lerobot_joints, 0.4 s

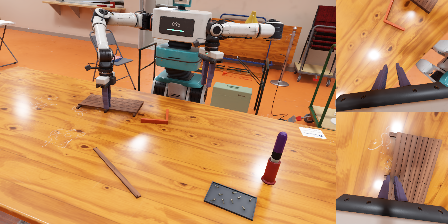R joints 97 27 -124 73 -74 63 120, 552 -209 28, 0 0 -100, -98 -18 0, 15. L joints 106 61 -100 123 -81 89 21, 375 250 178, 0 0 -100, -64 -77 1, 30. Torso joints 332. Base. Camera 1522 430 570, -85 -27 -44, -34 94 7
{"right_j1.pos": 96.8, "right_j2.pos": 27.0, "right_j3.pos": -124.0, "right_j4.pos": 73.0, "right_j5.pos": -73.7, "right_j6.pos": 62.8, "right_j7.pos": 120.1, "right_grip.pos": 12, "left_j1.pos": 105.6, "left_j2.pos": 61.1, "left_j3.pos": -99.9, "left_j4.pos": 122.6, "left_j5.pos": -81.3, "left_j6.pos": 89.2, "left_j7.pos": 20.8, "left_grip.pos": 23, "t1.pos": 331.6, "forward.pos": 0.0, "left.pos": 0.0, "turn_left.pos": 0.0}

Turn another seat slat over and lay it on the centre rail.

{"right_j1.pos": 96.8, "right_j2.pos": 27.0, "right_j3.pos": -124.0, "right_j4.pos": 73.0, "right_j5.pos": -73.7, "right_j6.pos": 62.8, "right_j7.pos": 120.1, "right_grip.pos": 23, "left_j1.pos": 105.6, "left_j2.pos": 61.1, "left_j3.pos": -99.9, "left_j4.pos": 122.7, "left_j5.pos": -81.4, "left_j6.pos": 89.2, "left_j7.pos": 20.9, "left_grip.pos": 23, "t1.pos": 331.6, "forward.pos": 0.0, "left.pos": 0.0, "turn_left.pos": 0.0}
